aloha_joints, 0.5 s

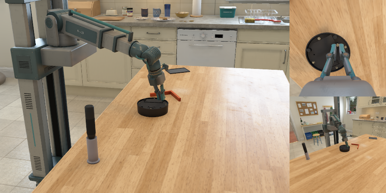R joints 19 78 63 63 15 -74 -96, 628 -140 73, 16 21 -96, 95 -31 9, 8. Torso joints 685. Base. Camera 954 -1681 674, -24 90 -36, 97 25 -2
[0.336, 1.361, 0.063, 0.063, 0.270, -1.286, -1.673, 0.08, 0.685, 0.000, 0.000, 0.000]

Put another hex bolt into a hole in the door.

[0.336, 1.348, 0.064, 0.064, 0.270, -1.273, -1.675, 0.01, 0.685, 0.000, 0.000, 0.000]
